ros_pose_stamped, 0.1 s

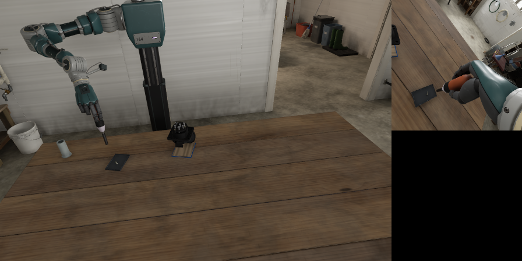R 530 -202 277, 0 0 -100, 92 39 0, 26, tips 14 24 124, 23 65 125, 6 65 126, -10 43 56, -22 42 51. Base. Camera 1442 134 761, -83 6 -56, 12 99 -6
pose: {position: {x: 0.5304, y: -0.2019, z: 0.2769}, orientation: {x: 0.554, y: 0.833, z: -0.002, w: 0.002}}
gripper: {position: 0.0261}
thumb: {thumb_x: 0.0145, thumb_y: 0.0239, thumb_z: 0.1243}
index: {index_x: 0.0233, index_y: 0.0652, index_z: 0.1253}
middle: {middle_x: 0.0061, middle_y: 0.0649, middle_z: 0.1255}
ring: {ring_x: -0.0101, ring_y: 0.0434, ring_z: 0.0558}
little: {little_x: -0.0218, little_y: 0.0420, little_z: 0.0507}
base: {forward: 0.0000, left: 0.0000, turn_left: 0.000}

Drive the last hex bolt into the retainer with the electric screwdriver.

pose: {position: {x: 0.5303, y: -0.2036, z: 0.2770}, orientation: {x: 0.554, y: 0.832, z: -0.002, w: 0.001}}
gripper: {position: 0.0111}
thumb: {thumb_x: 0.0167, thumb_y: 0.0560, thumb_z: 0.1133}
index: {index_x: 0.0210, index_y: 0.0488, index_z: 0.1194}
middle: {middle_x: 0.0058, middle_y: 0.0498, middle_z: 0.1194}
ring: {ring_x: -0.0101, ring_y: 0.0430, ring_z: 0.0557}
little: {little_x: -0.0211, little_y: 0.0411, little_z: 0.0513}
base: {forward: 0.0000, left: 0.0206, turn_left: -0.001}
